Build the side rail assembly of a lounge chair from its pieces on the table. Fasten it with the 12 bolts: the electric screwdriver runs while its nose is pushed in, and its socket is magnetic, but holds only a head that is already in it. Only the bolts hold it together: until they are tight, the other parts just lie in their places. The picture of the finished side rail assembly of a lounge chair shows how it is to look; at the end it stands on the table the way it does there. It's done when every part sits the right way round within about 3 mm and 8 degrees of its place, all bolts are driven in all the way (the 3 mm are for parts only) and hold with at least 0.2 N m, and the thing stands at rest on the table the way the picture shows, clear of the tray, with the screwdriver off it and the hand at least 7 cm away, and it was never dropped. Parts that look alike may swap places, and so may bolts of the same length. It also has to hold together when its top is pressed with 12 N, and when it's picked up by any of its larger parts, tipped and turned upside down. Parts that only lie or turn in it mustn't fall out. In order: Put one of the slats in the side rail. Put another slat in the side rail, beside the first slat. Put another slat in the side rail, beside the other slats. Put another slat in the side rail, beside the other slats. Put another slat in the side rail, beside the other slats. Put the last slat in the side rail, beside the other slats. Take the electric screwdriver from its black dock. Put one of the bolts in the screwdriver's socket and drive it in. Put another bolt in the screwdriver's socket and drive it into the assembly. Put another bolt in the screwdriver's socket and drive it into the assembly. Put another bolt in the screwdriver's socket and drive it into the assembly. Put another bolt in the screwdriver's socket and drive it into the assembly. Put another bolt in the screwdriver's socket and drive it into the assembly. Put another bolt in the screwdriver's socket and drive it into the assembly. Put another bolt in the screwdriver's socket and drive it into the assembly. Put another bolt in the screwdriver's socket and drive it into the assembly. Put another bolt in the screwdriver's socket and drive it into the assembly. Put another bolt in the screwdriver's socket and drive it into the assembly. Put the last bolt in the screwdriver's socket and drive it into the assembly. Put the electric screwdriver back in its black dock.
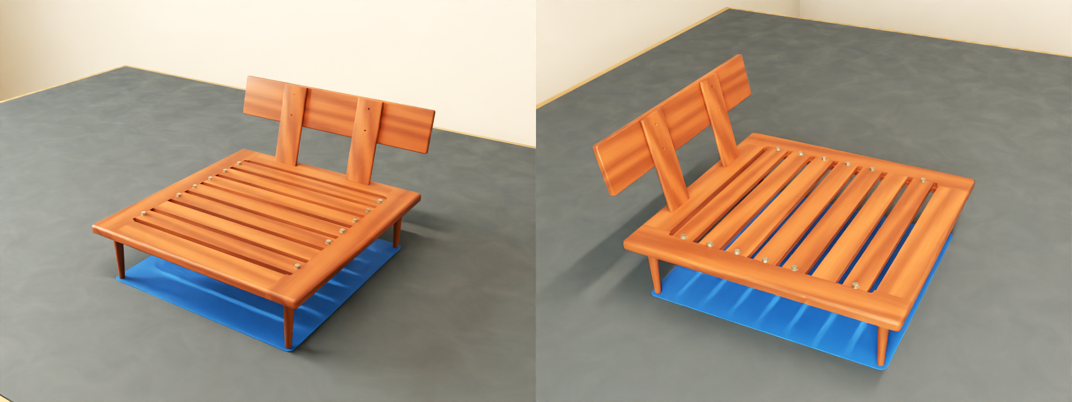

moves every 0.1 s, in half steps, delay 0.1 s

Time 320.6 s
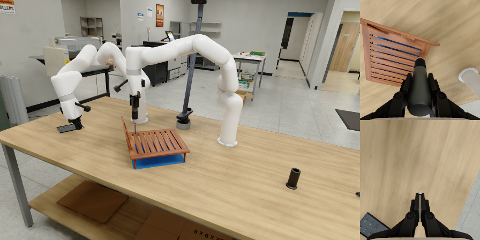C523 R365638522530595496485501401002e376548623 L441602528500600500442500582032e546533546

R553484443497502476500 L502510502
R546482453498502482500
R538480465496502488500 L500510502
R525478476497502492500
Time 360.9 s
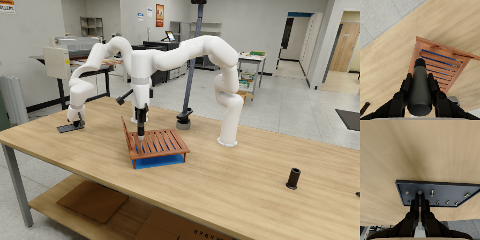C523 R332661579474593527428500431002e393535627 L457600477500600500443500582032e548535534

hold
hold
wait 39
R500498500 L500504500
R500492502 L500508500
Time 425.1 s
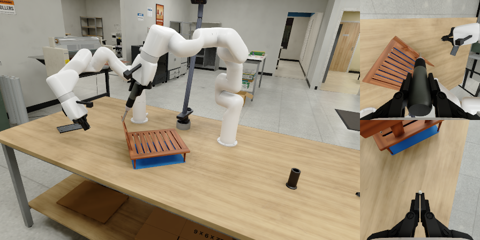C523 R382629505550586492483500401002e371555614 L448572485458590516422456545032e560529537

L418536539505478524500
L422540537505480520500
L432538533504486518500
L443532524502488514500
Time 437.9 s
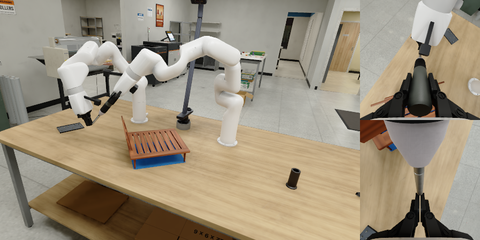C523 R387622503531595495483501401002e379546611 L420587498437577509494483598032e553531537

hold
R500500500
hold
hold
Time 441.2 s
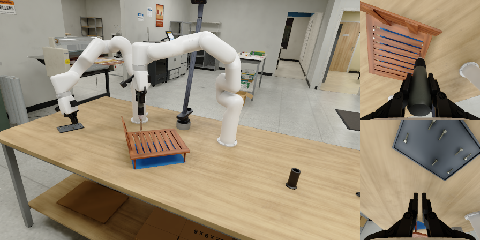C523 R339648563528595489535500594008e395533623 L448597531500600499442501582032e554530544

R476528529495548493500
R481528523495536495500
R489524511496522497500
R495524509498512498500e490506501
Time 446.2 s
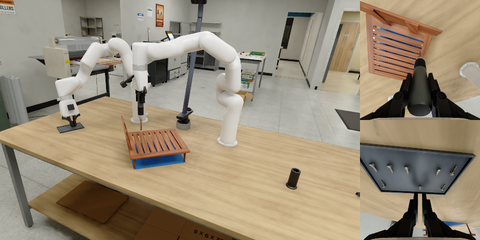C523 R332658571527593473571500570008e390537628 L448596531500600499442501582032e554530544

hold
hold
hold
hold
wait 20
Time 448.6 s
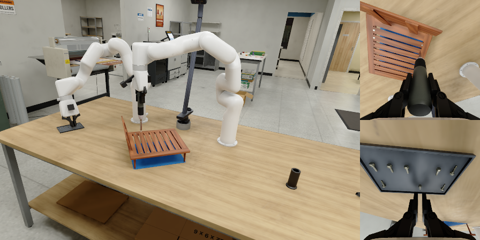C523 R332658571527593473571500570008e390537628 L448596531500600499442501582032e554530544

hold
hold
hold
hold
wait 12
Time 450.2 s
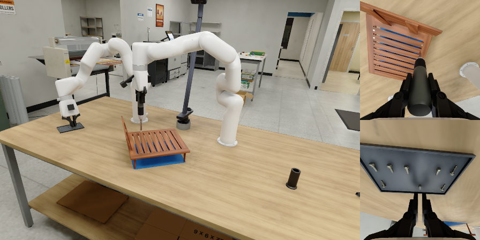C523 R332658571527593473571500570008e390537628 L448596531500600499442501582032e554530544

hold
hold
hold
hold
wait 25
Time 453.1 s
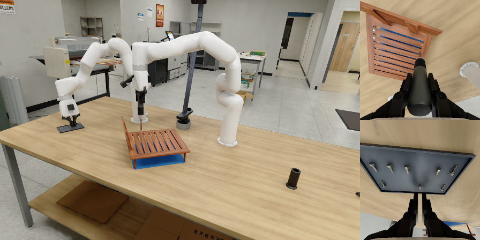C523 R332658571527593473571500570008e390537628 L448596531500600499442501582032e554530544

hold
hold
hold
hold
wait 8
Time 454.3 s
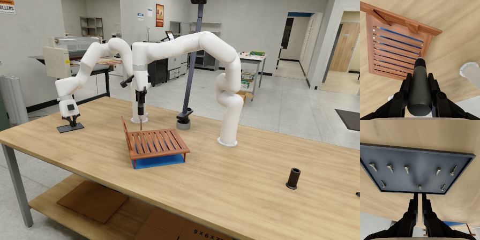C523 R332658571527593473571500570008e390537628 L448596531500600499442501582032e554530544

hold
hold
hold
hold
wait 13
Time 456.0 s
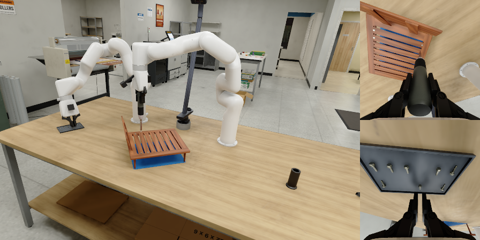C523 R332658571527593473571500570008e390537628 L448596531500600499442501582032e554530544

hold
hold
hold
hold
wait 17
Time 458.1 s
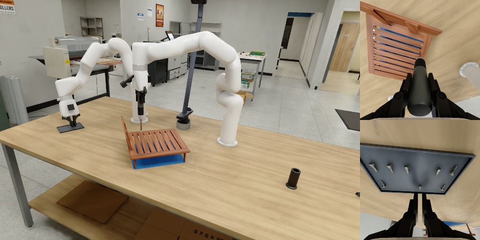C523 R332658571527593473571500570008e390537628 L448596531500600499442501582032e554530544

hold
hold
hold
hold
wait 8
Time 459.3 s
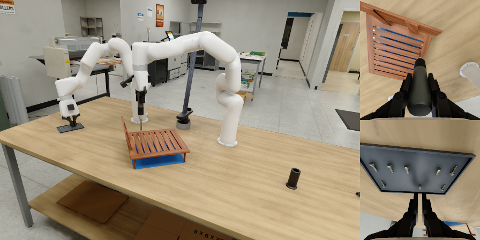C523 R332658571527593473571500570008e390537628 L448596531500600499442501582032e554530544

hold
hold
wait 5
R498504500 L500500500
R498508502 L500504500
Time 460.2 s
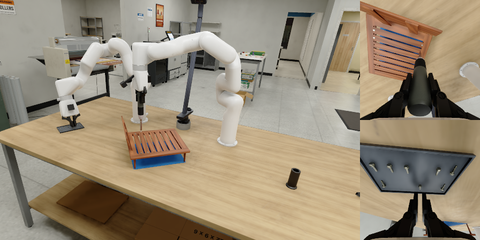C523 R332658571527593473571500570008e390537628 L448596531500600499442501582032e554530544

R498510502 L500506498
R500512500 L500506498
R500510500 L500506498
R500508500 L500504500
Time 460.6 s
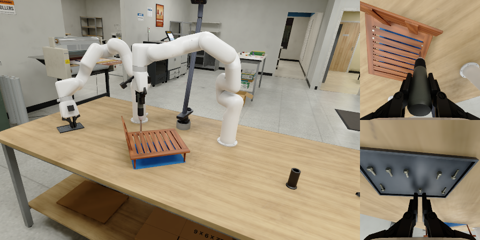C523 R332660571527593473571500570008e388538628 L448598531500600499442501582032e554530544

L498502500
R500502500
L500500502
L500500502
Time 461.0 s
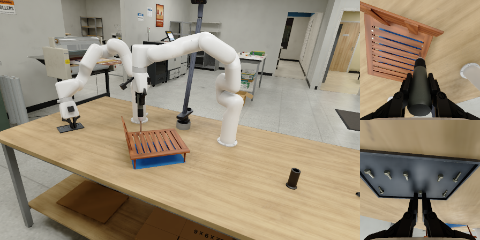C523 R332661571527593473571500570008e388538628 L448599531500600499442501582032e554530544

L500502502
hold
hold
hold
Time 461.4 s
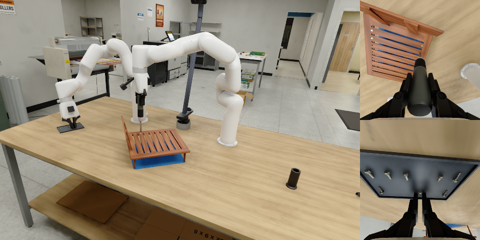C523 R332661571527593473571500570008e388538628 L448600531500600499442501582032e554530544

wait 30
R500500500500500500495
L500500498
hold
R500500500500500500494 L500502498
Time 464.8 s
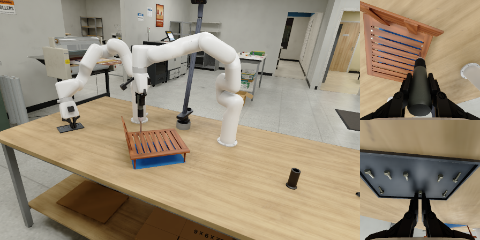C523 R332661571526593473571500570003e388538628 L448600531500600499442501582032e554530544

L500502500
L500502500
L500500500
L500502498
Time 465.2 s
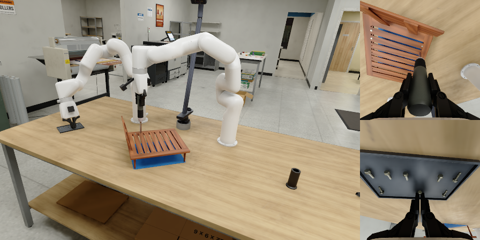C523 R332661571526593473571500570002e388538628 L448600531500600499442501582032e554530544

L497502496
L499502496
L504502497
L504502501
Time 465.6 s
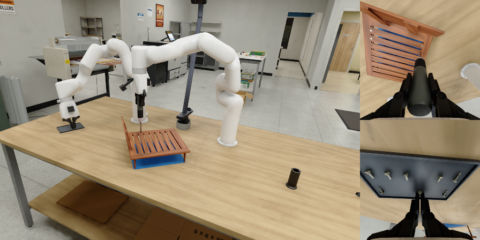C523 R332661571526593473571500570002e388538628 L448600530500600500442500582032e553530544

L503502506
L501502506
L499502506
L496502503
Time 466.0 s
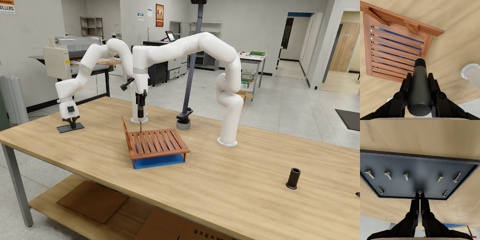C523 R332661571526593473571500570002e388538628 L448600531499600499442501582032e554530544

L496502499
L497502496
L499500496
L502500498
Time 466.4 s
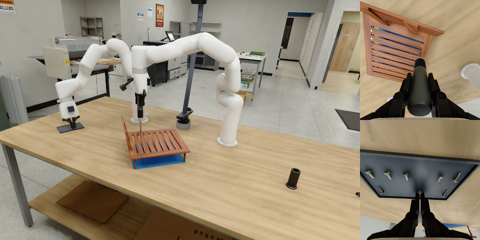C523 R332661571526593473571500570002e388538628 L448600531500600499442501582032e553530544

L504500497
L504500499
L504500501
L500500502
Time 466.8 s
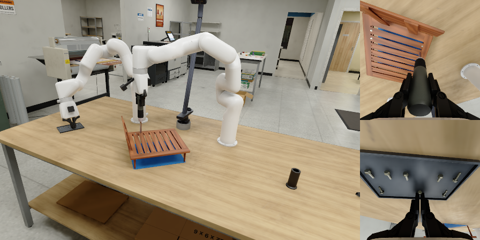C523 R332661571526593473571500570002e388538628 L448600531499600499442500582032e554530544

L498502502
L498504500
hold
hold
hold
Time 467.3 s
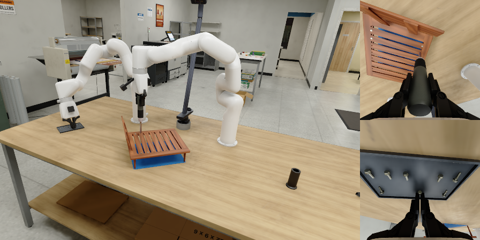C523 R332661571526593473571500570002e388538628 L448600531500600499442501582032e554530544

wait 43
R500498500 L500504500
R500496500 L500506500
R500490500 L500508500
R500484500 L502510500
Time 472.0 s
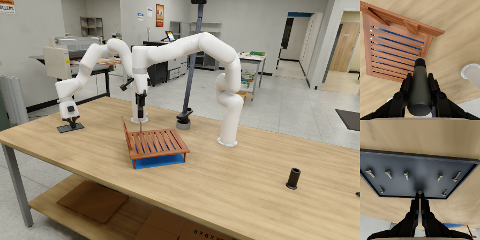C523 R332660571527593473571500570002e388538628 L448601531500600499442501582032e554530544

R500476500500498500500 L502512500
R502472500 L502512498
R503468496502492502500
R507468491503482504500 L502512498
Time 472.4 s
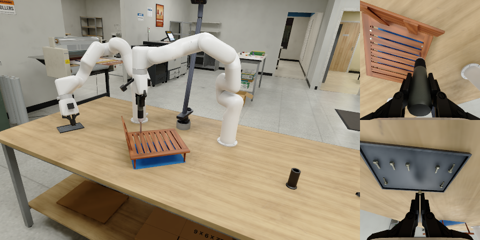C523 R332655571527593474570500571002e391536628 L448601531500600499442500582032e554530544

R512470482504472503500
R515472478507462505500 L502510500
R522478471507448509500e515492476
R524484469506440513500 L500510500
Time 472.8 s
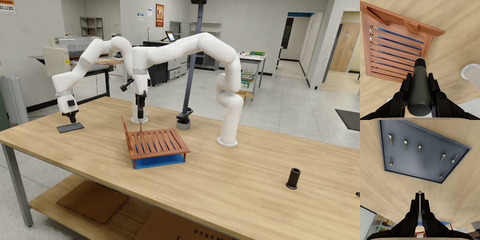C523 R335648567528595484551500586002e394534625 L448601531500600499442500582032e554530544

R527488462506434515500
R527488460504430518500 L502510502
R530488456500428518500
R528488456498430518500e528488480
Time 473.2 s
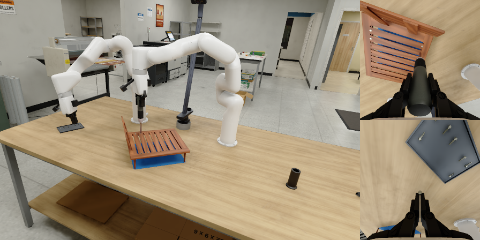C523 R341645559520598499502500600002e397532621 L448601531500600499442501582032e554530544

R528488456496430517500
R528488454494428517500
R527492458492430515500
R526492454490428513500e529490490 L502508498
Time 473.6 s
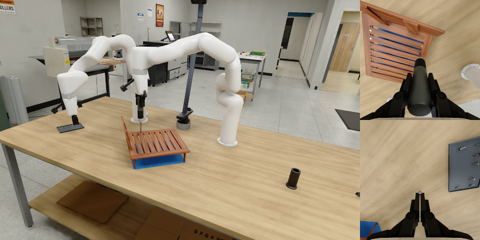C523 R347643549506600503450500586002e403530618 L448602531500600499442501582032e554530544

R528490452488428514500
R530490452485428512500 L502510500
R530492454485430508500
R530492452483428506500
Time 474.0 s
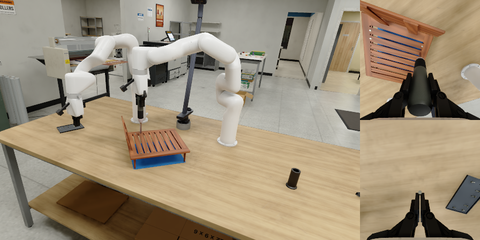C523 R353641539497600494412500547002e409528616 L448602531500600499442500582032e554530544

R532492453482428504500e493502511 L500508500
R530492456482428502500
R532492453482428498500 L500510500
R532490453481428496500
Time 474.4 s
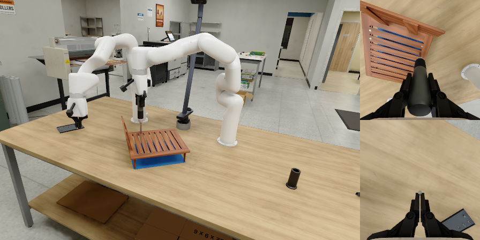C523 R361639529501598481400500494002e407528619 L448602531500600499442501582032e553530544

R532490453483428494500
R532492453483428492500e418544521 L502508500
R530492456485428490500
R530492456486428488500 L502508500
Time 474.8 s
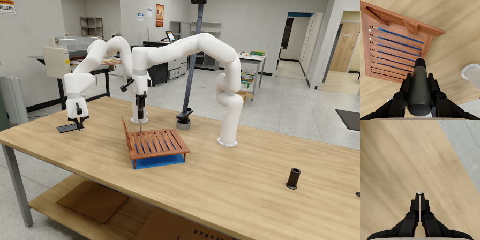C523 R368637519519594473418500442002e391535625 L448602531500600499442501582032e554530544

R531490458490430487500
R533490459492434485500
R534486465494444487500
R533484471496452488500
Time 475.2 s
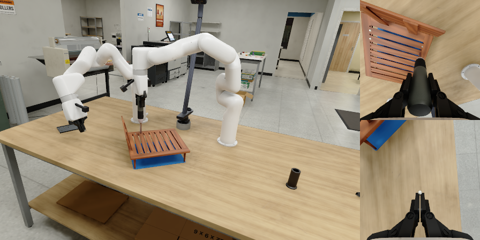C523 R375635510541589481457500410002e375549622 L448602531500600499442500582032e554530544

R527480476497462492500
R522482483499474494500
R515482488499486496500 L500510502
R513484494500492498500
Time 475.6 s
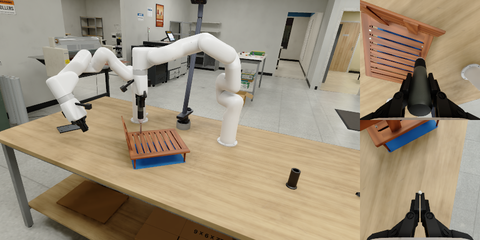C523 R380631505549586491481500402002e370556615 L448602531500600499442500582032e554530544

R508488497 L502508500
R508494501 L502508500
hold
L502510500
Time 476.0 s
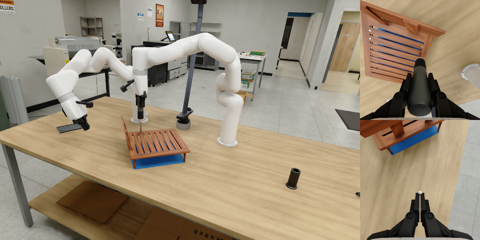C523 R382629505550586492483500401002e370556613 L448602531500600499442500582032e554530544

hold
hold
L502510500
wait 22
L502506500
L502502500
